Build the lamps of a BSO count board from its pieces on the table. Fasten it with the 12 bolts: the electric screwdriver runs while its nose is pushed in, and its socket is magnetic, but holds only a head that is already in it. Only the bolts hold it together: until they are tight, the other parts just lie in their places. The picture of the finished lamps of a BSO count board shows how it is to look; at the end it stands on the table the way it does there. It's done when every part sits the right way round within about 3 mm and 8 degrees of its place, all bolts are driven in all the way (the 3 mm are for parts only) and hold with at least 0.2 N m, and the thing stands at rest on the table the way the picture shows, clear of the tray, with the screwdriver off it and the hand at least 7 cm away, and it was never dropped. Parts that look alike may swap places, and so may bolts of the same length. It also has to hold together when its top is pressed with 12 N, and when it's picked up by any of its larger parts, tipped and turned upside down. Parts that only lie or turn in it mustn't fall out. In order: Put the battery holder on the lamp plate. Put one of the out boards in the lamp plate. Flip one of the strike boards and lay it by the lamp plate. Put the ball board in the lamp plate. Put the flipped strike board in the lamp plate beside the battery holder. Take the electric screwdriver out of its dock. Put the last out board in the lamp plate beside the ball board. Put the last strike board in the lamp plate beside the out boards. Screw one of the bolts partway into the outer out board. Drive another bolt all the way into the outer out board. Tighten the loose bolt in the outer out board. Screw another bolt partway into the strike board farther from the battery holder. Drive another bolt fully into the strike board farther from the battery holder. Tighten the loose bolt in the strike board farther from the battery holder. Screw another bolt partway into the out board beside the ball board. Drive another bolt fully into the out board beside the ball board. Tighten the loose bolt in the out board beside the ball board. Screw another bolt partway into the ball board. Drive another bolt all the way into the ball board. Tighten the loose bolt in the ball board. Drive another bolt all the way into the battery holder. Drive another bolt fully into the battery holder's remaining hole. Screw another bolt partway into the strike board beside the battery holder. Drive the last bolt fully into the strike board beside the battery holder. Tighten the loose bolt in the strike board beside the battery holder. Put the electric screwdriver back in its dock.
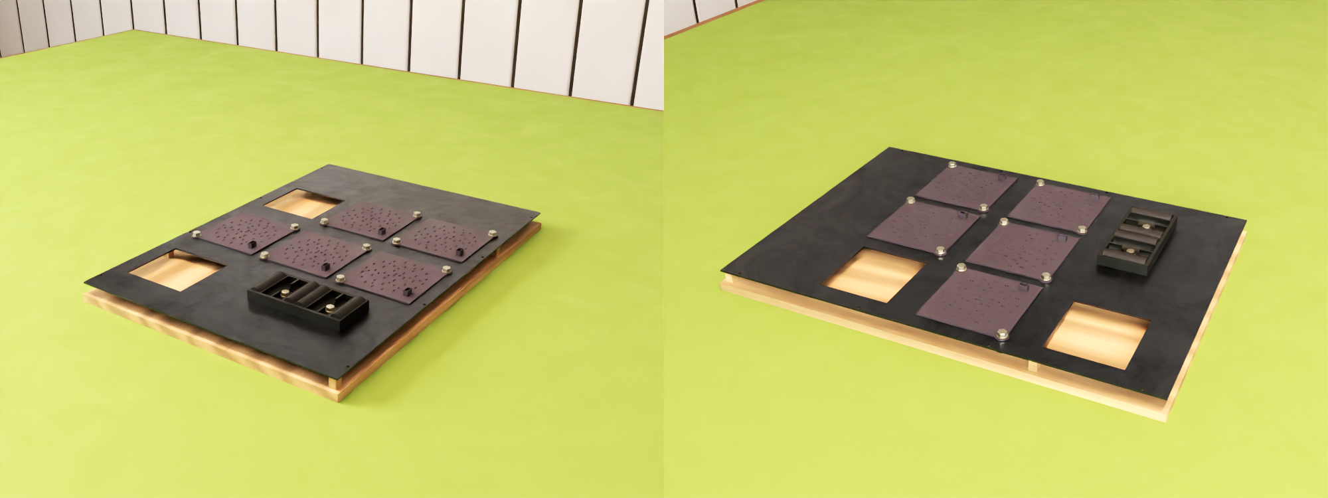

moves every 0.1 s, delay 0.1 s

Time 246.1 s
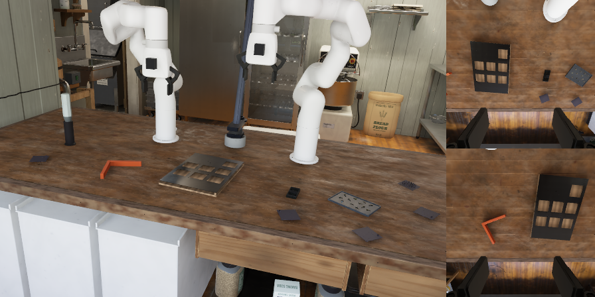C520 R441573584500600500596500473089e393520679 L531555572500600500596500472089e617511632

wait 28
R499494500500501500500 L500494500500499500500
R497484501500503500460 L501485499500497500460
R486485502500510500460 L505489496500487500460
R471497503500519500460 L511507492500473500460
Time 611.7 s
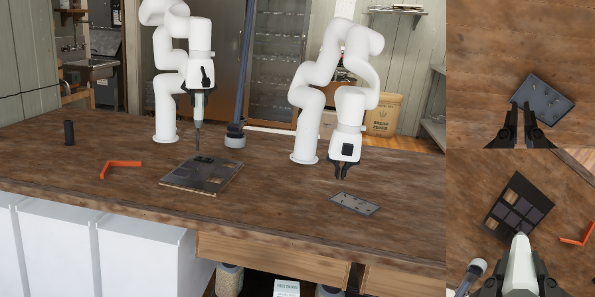C520 R479579581501600500404501471034e433508678 L608631543499600499598501481009e622513631

L510522494496501500500e511505487
L506519496497500500500e510505488
L503512498
L501507500e505503496
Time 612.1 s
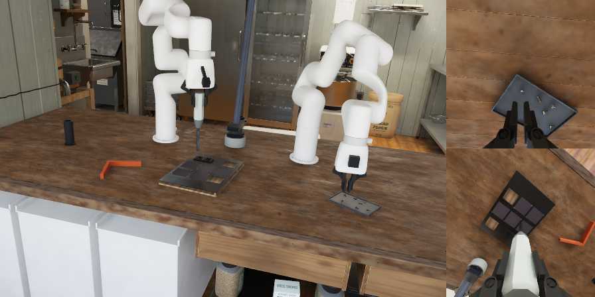C520 R479579581501600500404501471034e433508678 L612640541498600494598501480009e627515625

L500503500
hold
hold
hold
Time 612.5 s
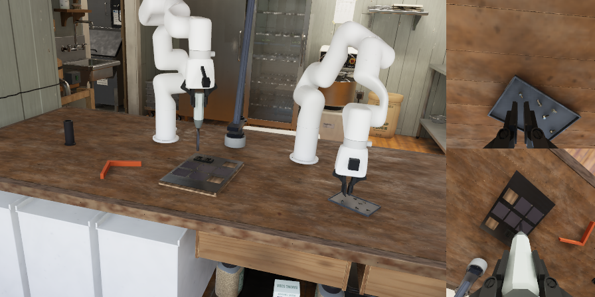C520 R479579581501600500404501471034e433508678 L612641541498600493598500480009e628516625

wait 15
L500501500
L500502500500498500500e503502499
L500504500500497500500
L501504500500497500500e505503498
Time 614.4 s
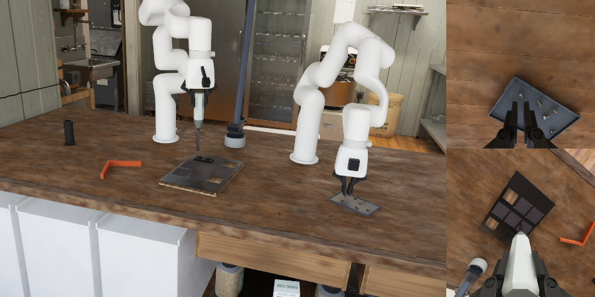C520 R479579581501600500404501471034e433508678 L612642541498600493598500481009e628516624

L501503500500497500500e507504499
L501503500
L500504500e508504499
L500504500e510506500
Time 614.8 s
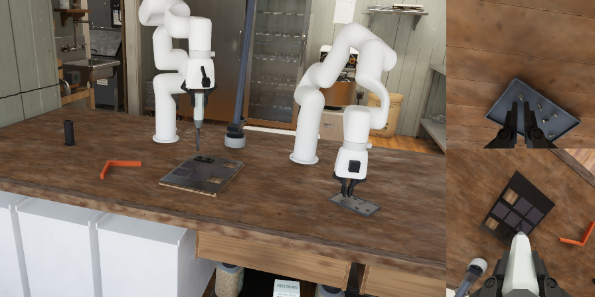C520 R479579581501600500404501471034e433508678 L612643541499600493599500485009e630517624

L500503500
L499502500
L500502500
L500502500
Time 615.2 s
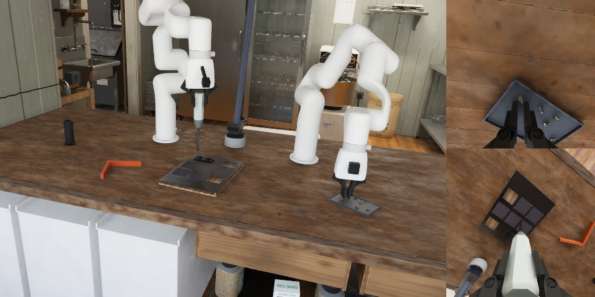C520 R479579581501600500404501471034e433508678 L612644541499600493599500485009e633519623

L500502500
L500503501
L500500500
hold
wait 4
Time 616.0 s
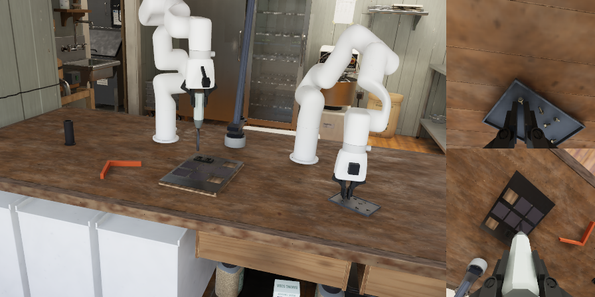C520 R479579581501600500404501471034e433508678 L612645541499600493599500485009e633519623

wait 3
L500500501
hold
L500499501
hold
L500500500
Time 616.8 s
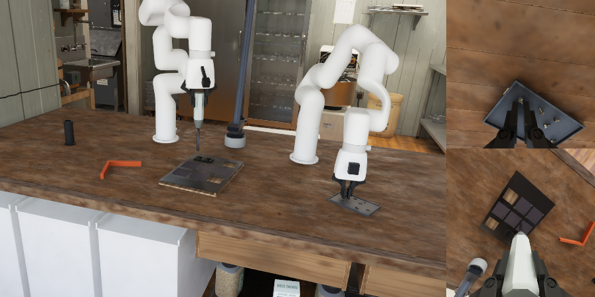C520 R479579581501600500404501471034e433508678 L612645541499600493599500485009e633519623

L500501500
L500501500
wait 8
L500501500
L500502500500500500495
L500502500500500500495
L500502500500500500495
